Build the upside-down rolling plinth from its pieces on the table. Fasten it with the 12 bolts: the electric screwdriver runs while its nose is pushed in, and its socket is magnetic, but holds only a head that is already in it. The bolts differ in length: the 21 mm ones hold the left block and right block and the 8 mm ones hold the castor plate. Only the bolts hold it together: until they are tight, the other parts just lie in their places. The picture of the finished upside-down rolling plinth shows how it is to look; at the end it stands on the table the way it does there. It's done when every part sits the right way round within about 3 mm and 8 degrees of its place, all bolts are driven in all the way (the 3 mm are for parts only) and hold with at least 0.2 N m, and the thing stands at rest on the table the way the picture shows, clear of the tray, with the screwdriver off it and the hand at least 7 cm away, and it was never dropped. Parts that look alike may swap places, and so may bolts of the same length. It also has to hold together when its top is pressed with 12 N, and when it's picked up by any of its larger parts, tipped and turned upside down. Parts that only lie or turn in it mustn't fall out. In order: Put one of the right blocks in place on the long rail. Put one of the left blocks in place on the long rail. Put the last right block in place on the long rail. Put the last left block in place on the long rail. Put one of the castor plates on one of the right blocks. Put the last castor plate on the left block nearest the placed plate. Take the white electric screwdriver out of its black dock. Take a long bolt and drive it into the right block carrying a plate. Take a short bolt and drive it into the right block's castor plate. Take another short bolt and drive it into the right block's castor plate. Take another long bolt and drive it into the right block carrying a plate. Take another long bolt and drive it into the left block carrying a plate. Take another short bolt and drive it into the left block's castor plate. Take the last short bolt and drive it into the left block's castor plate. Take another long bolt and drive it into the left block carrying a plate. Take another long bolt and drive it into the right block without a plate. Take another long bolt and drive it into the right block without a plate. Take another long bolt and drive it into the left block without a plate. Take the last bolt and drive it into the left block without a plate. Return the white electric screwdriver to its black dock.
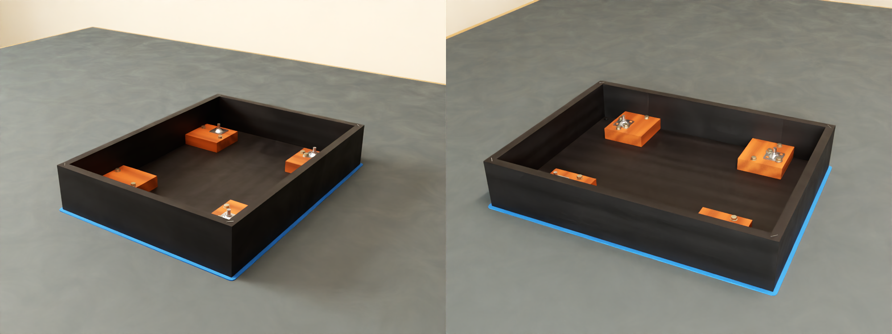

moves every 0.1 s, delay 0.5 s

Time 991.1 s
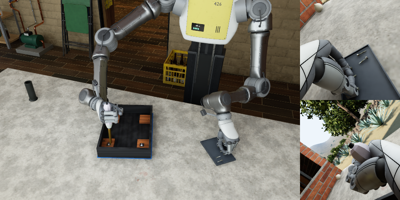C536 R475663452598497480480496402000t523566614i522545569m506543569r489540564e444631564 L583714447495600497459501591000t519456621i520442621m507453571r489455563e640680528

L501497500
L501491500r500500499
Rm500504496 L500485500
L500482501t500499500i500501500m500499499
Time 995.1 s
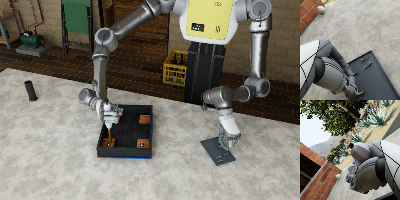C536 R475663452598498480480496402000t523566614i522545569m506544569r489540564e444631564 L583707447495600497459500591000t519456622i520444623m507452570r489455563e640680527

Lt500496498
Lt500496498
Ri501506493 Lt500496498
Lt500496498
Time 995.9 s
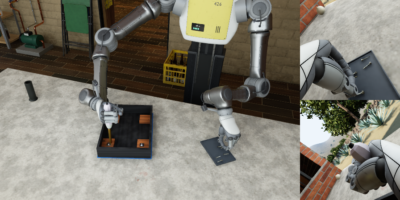C536 R475663452598498480480496402000t523566614i522545569m506544569r489540564e444631564 L583707447495600497459500591000t519456622i520444623m507452570r489455563e640680527

Lt500496498
Lt500496498
Lt500496498
Lt500496498
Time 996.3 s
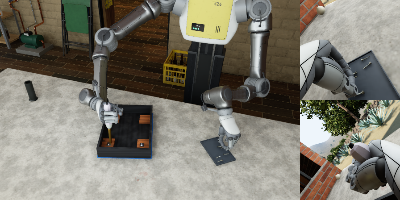C536 R475663452598498480480496402000t523566614i522544569m505543569r489540564e444631564 L583707447495600497459500591000t519456622i520444623m507452570r489455563e640680527

Lt500496498
Lt500496498
Lt500496498
Lt500496498
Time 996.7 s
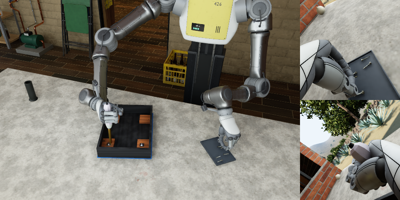C536 R475663452598498480480496402000t523566614i522544569m506543569r489540564e444631564 L583707447495600497459500591000t519456622i520444623m507452570r489455563e640680527

Ri501507494 Lt500496498
Lt500496498i501503498
Lt499496498
Lt499496498
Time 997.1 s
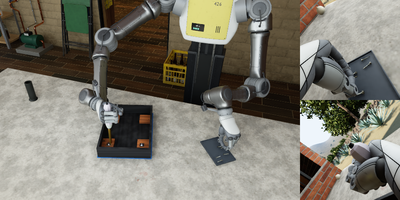C536 R475663452598498480480496402000t523566614i522544569m506543569r489540564e444631564 L583707447495600497459500591000t519456622i520444623m507452570r489455563e640680527

Rm500505497 Lt499496499
Lt499496499
Lt499497499
Lt499497499
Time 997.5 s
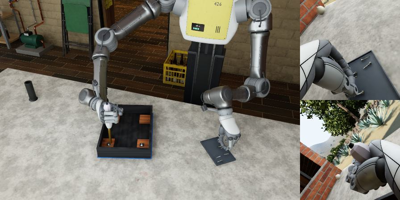C536 R475663452598498480480496402000t523566614i522545569m506543569r489540564e444631564 L583707447495600497459500591000t519455622i520444623m507452570r489455563e640680527

Lt499497498
Rm501504496 Lt499497498
Lt499497499
R500500501 L500494500t499496499
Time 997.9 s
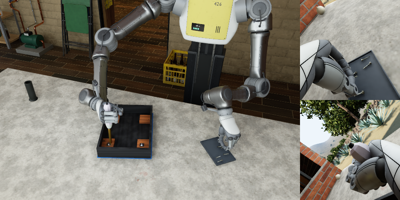C536 R475663452598498480480496402000t523566614i522545569m506544569r489540564e444631564 L583707447495600497459500591000t519455622i520443623m507452570r489455563e640680527

R499494502m500504496 L500485499501501499500t499496499
R498483502r499507492 L495482501502508495500t499497499
R499471501 L487486505503518488500t499497498
R509463502500499499500 L482492508503524484500t499497498e499487476
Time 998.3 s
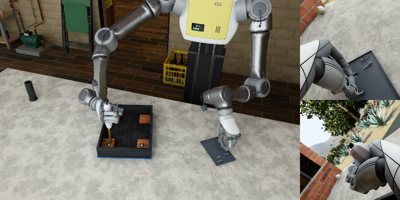C536 R475663452598498480480496402000t523566614i522545569m506544569r489540564e444631564 L583707447495600497459500591000t519455622i520443623m507452570r489455563e640680527

R523465506500496500500 L481495509502526482500t499497499
R537473507500494501500m499504496r499507493 L482497510501526482500t499497499
R545481506500492501500i500506493 L481498511500527483500t499496499
R550487506500491500500 L481498511498527483500t499497499
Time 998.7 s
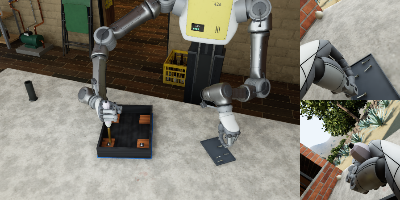C536 R474657452598496480480497402000t523566614i522545569m506544569r489540564e441628566 L580702448504600500471501596000t519455622i520443623m507452570r489455563e638678522

R552488507500491501500 L482498512496527483500t499497499
R552487507500492501500 L482498513494526484500t499497499e502489485
R551486507500492501500 L483498513492526485500t499497499
R552487508500491501500 L483498513491527485500t499497499
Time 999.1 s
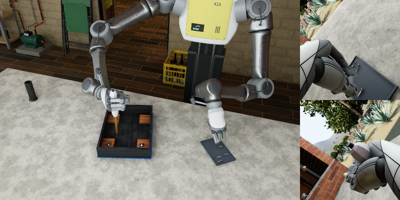C536 R487646455599495488488497401000t523566614i522545569m506544569r489540564e438623567 L573700451530595495510502599000t519455622i520443623m507452570r489455563e638673514

R551488509500491501500m501504496 L484497512490526486500t499497499
R550488509499491501500 L484498512488526488500t499497499
R549488509499491501500 L484499513487527489500t499497499e511488488
R549486509500492501500r500507494 L486499513486527490500t499497499
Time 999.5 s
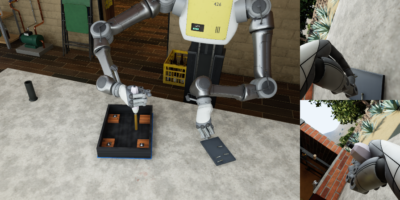C536 R509641458600495500500497400000t523566614i522544569m505543569r489540564e440623564 L565699455547584471548503587000t519455622i520443623m507452570r489455563e639669508

R550486509500492501500 L486499513485527492500t499497499
R549487509500492502500 L487500513485526494500t499497499
R547487508500492501500i501506494 L486500512484526495500t499497499e514485487
R540489506500493501500 L486499510483527497500t499497499
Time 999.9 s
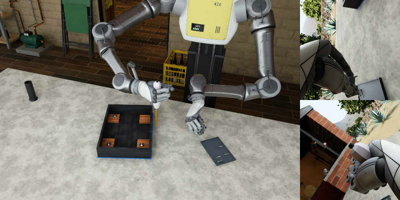C536 R530636462599495514513497401000t523566614i522544569m506543569r489540564e443622557 L558697458545566439579503561000t519455622i520443623m507452570r489455563e642664504

R531493505499495501500 L486500507483527499500t499497499
R519495504499497501500m500504497 L489500499487521500500t499497499
R509497503 L493500489493512500500t499497498e504485488
L497499486t499497498
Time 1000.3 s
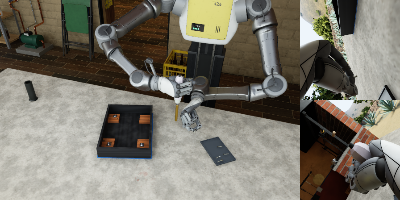C536 R550631465597495525525497403000t523566614i522544569m506543569r489540564e449622548 L550696462522544413596504526000t519455622i520443623m507452570r489455563e647659499

L499499492t499497499
L500498498500501501500t499497499
Rm499504496 Lt499497499i500503499
Lt499497499
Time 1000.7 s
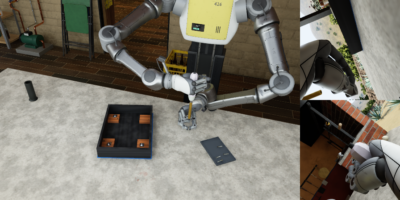C536 R559629467595495531531497405000t523566614i522545569m506544569r489540564e453621544 L544695461495526403600504496000t519455622i520443623m507452570r489455563e651653494

Lt499497499
Lt499497498
Lt500496498
R500498501499500501500 Lt500496498
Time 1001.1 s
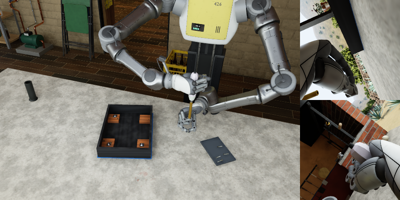C536 R559629467595495530530497405000t523566614i522545569m506544569r489540564e453621544 L544695459494525403600504495000t519455622i520443623m507452570r489455563e652652494

Rm500504496 Lt499496499
Lt499496499
Rm501504496 Lt499496498
Lt499497498
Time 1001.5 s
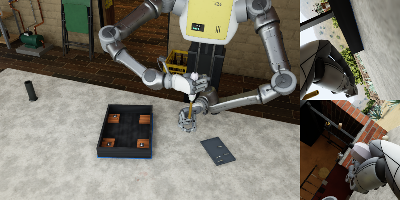C536 R559629467595495530530497405000t523566614i522544569m505544569r489540564e453621544 L544695459494525403600504495000t519455622i520444623m507452570r489455563e652652493

Lt499497498
R501499502 Lt499496498
Lt499496499
Lt499496499
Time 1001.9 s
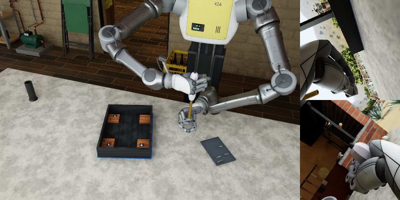C536 R559629467595496530530497405000t523566614i522544569m505544569r489540564e452621544 L544695459494525403600504495000t519455622i520444623m507452570r489455563e652652493

Lt499496498
Lt499497498
Lt499497498
Lt499496498
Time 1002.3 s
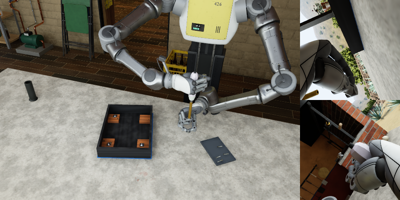C536 R559629467595496530530497405000t523566614i522544569m506544569r489540564e452621544 L544695459494525404600504495000t519455622i520444623m507452570r489455563e652652493

Lt499496498
Lt499496499
Rm499504497 Lt499496499
Lt499496498
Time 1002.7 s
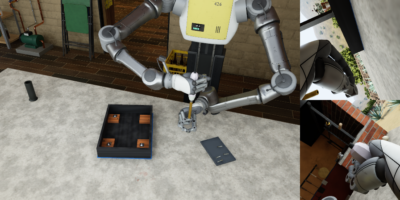C536 R559629467595496530530497405000t523566614i522544569m506544569r489540564e452621544 L544695459494525404600504495000t519455622i520444623m507452570r489455563e652652494

Lt499497498
Lt499497498
Lt499496498
Lt499496498
